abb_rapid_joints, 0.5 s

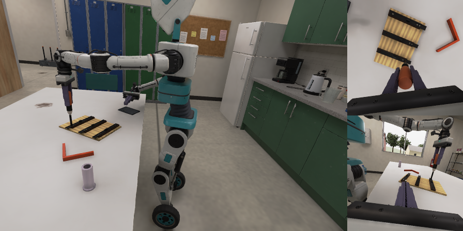R joints 26 39 -50 71 -42 71 -110, 408 -78 93, -9 99 -13, 100 9 0, 2. L joints 85 26 -88 52 86 -87 44, 616 249 171, 1 1 -100, -31 95 0, 35. Torso joints 402. Base. Camera -106 1123 578, 11 -91 -40, -98 -16 11
T_ROB_R: MoveAbsJ [26.1,39.0,-49.6,71.0,-41.7,71.1,-110.1], vmax, fine, tool0;
T_ROB_R: g_MoveTo 1.7;
T_ROB_L: MoveAbsJ [85.1,26.1,-87.6,52.0,85.5,-87.4,43.8], vmax, fine, tool0;
T_ROB_L: g_MoveTo 35.0;
Set_torso [402.3];
Set_base [0.0,0.0,0.0];

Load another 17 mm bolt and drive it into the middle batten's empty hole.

T_ROB_R: MoveAbsJ [26.3,38.8,-49.7,70.8,-41.8,71.2,-110.0], vmax, fine, tool0;
T_ROB_R: g_MoveTo 0.0;
T_ROB_L: MoveAbsJ [84.4,25.7,-87.8,51.1,85.4,-86.8,43.3], vmax, fine, tool0;
T_ROB_L: g_MoveTo 25.2;
